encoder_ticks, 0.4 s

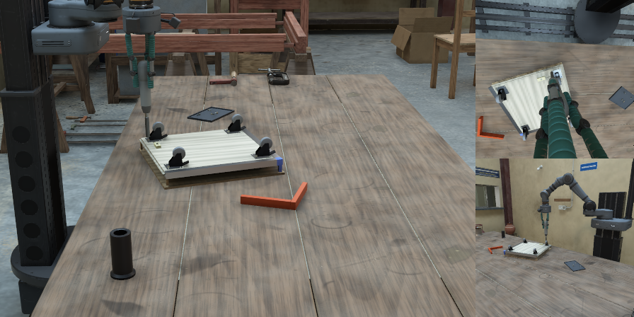R joints 34 31 33 95 -17 61 53, 351 -445 213, 0 1 -100, -71 71 1, 33. Torso joints 788. Base. Camera 598 -2337 649, 0 94 -33, 100 0 -1
2440,2402,2427,3130,1857,2738,2649,33,788,0,0,2048

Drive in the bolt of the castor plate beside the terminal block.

2430,2413,2424,3142,1861,2726,2681,19,788,0,0,2048
